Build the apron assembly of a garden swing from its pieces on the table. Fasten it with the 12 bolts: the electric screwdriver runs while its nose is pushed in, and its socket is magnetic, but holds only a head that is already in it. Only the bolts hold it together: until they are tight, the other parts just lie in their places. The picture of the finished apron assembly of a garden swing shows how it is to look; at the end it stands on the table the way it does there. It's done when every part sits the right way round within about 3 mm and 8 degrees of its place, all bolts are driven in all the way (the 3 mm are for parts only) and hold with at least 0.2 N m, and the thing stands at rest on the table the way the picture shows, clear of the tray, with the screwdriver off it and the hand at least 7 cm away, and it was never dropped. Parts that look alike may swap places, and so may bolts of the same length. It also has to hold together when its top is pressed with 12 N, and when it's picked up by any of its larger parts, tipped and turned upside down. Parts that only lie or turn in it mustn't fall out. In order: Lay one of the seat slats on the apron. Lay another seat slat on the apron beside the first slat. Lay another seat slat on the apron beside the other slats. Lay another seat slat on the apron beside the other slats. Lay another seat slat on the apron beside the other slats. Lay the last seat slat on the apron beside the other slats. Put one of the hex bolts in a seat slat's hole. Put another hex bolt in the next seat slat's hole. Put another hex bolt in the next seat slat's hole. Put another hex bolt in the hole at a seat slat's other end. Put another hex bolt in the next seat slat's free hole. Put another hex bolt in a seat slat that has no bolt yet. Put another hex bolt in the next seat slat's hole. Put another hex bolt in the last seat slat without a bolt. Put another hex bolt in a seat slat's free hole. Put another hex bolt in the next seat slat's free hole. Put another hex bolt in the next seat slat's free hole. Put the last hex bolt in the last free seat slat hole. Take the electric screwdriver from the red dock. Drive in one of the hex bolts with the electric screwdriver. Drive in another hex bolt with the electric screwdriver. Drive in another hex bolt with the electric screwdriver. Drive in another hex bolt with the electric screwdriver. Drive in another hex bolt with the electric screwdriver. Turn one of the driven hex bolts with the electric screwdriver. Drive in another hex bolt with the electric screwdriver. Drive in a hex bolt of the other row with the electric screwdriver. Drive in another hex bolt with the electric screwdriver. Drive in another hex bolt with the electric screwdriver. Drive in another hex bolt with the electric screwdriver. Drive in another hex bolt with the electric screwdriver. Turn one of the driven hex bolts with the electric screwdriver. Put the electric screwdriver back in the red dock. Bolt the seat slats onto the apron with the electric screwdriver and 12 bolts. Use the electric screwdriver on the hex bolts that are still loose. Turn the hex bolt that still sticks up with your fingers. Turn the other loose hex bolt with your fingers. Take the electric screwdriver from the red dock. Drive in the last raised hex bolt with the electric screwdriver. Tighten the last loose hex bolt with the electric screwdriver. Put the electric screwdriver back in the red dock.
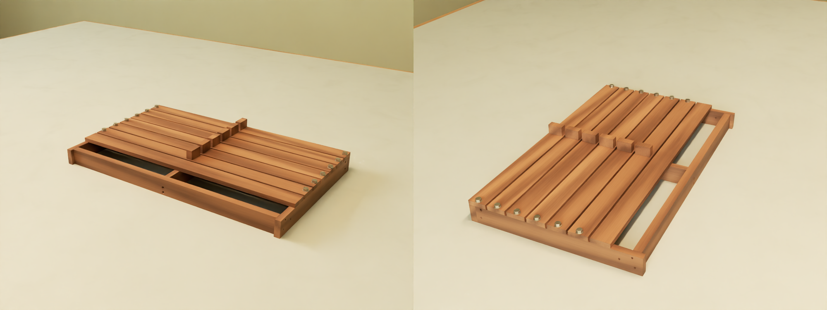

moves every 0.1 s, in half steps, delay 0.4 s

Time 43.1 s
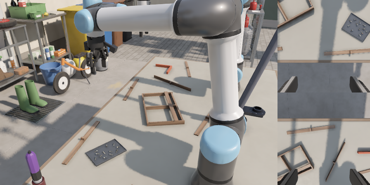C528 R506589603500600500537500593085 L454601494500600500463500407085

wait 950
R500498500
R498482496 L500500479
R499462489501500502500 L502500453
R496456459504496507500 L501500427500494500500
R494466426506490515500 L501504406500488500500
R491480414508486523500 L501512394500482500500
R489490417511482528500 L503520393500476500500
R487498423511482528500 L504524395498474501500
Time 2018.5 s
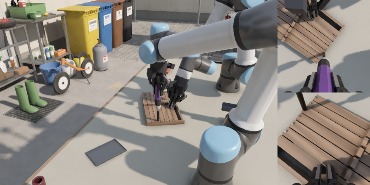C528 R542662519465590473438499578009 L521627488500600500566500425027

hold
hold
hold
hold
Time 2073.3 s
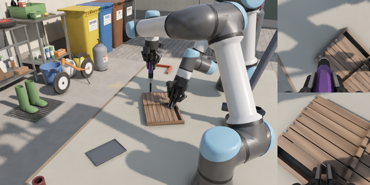C528 R542662519465590473437499578009 L515626563498600499575501434027

hold
hold
hold
hold
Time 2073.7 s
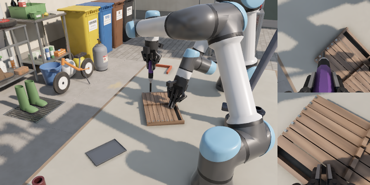C528 R542662519465590473437499578009 L515626563498600499575501434027

hold
hold
hold
hold
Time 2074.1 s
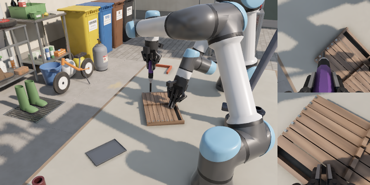C528 R542662519465590473437499578009 L515626563498600499575501434027

hold
hold
hold
hold
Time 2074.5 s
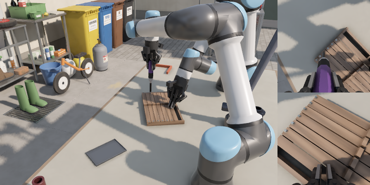C528 R542662519465590473437499578009 L515626563498600499575501434027

hold
hold
hold
hold
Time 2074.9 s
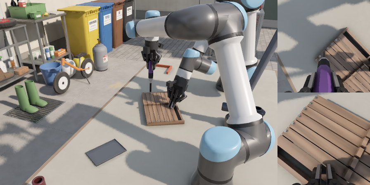C528 R542662519465590473437499578009 L515626563498600499575501434027

hold
hold
hold
hold
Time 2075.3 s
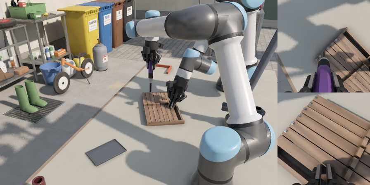C528 R542662519465590473437499578009 L515626563498600499575501434027

hold
hold
hold
hold
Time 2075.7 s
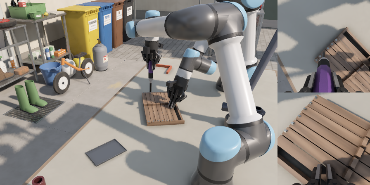C528 R542662519465590473437499578009 L515626563498600499575501434027

hold
hold
hold
hold
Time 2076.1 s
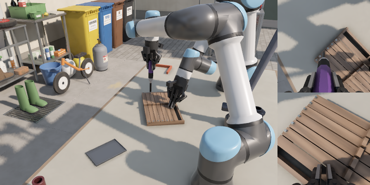C528 R542662519465590473437499578009 L515626563498600499575501434027

hold
hold
hold
hold
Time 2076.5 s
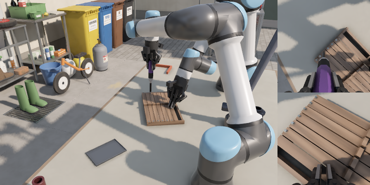C528 R542662519465590473437499578009 L515626563498600499575501434027

hold
hold
hold
hold
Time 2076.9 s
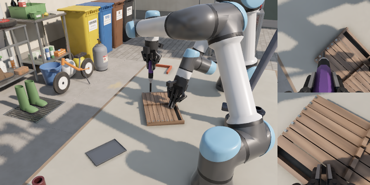C528 R542662519465590473437499578009 L515626563498600499575501434027

hold
hold
hold
hold
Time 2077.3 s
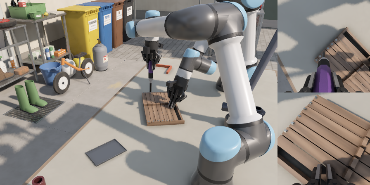C528 R542662519465590473437499578009 L515626563498600499575501434027

hold
hold
hold
hold
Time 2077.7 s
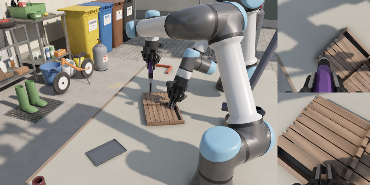C528 R542662519465590473437499578009 L515626563498600499575501434027

hold
hold
hold
hold
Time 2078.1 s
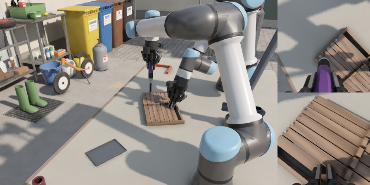C528 R542662519465590473437499578009 L515626563498600499575501434027

hold
hold
hold
hold
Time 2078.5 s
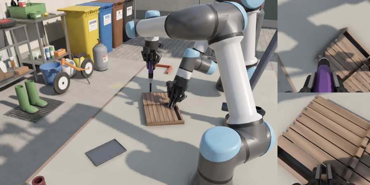C528 R542662519465590473437499578009 L515626563498600499575501434027

hold
hold
hold
hold
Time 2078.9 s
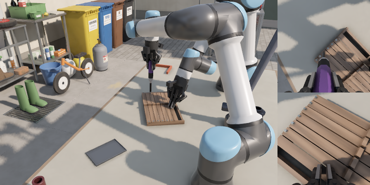C528 R542662519465590473437499578009 L515626563498600499575501434027

hold
hold
hold
hold
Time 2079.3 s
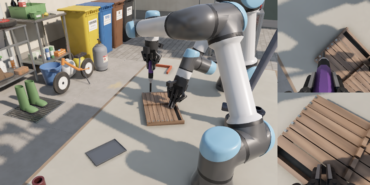C528 R542662519465590473437499578009 L515626563498600499575501434027

hold
hold
hold
hold
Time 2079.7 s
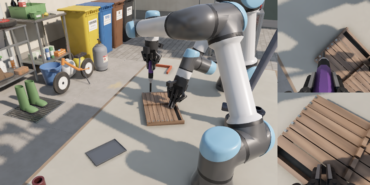C528 R542662519465590473437499578009 L515626563498600499575501434027

hold
hold
hold
hold
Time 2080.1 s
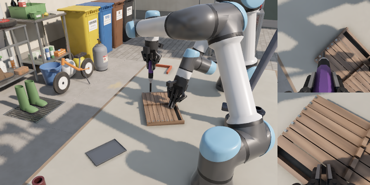C528 R542662519465590473437499578009 L515626563498600499575501434027

hold
hold
hold
hold
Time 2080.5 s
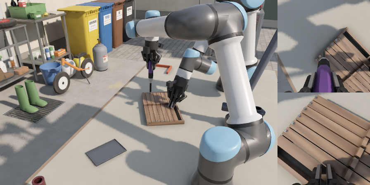C528 R542662519465590473437499578009 L515626563498600499575501434027

hold
hold
hold
hold
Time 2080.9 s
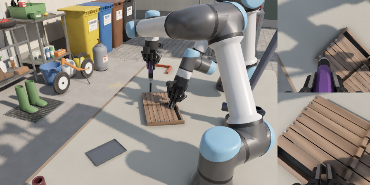C528 R542662519465590473437499578009 L515626563498600499575501434027

hold
hold
hold
hold
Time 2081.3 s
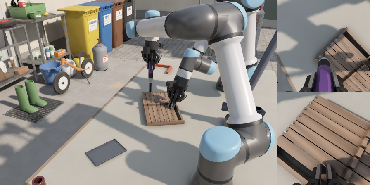C528 R542662519465590473437499578009 L515626563498600499575501434027

hold
hold
hold
hold
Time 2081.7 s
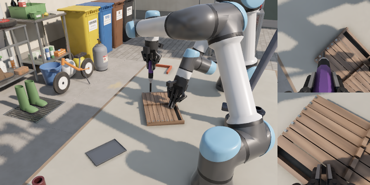C528 R542662519465590473437499578009 L515626563498600499575501434027

hold
hold
hold
hold
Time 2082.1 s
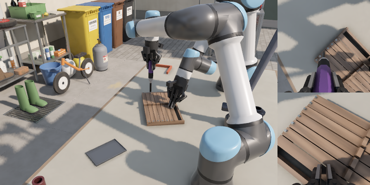C528 R542662519465590473437499578009 L515626563498600499575501434027

hold
hold
hold
hold
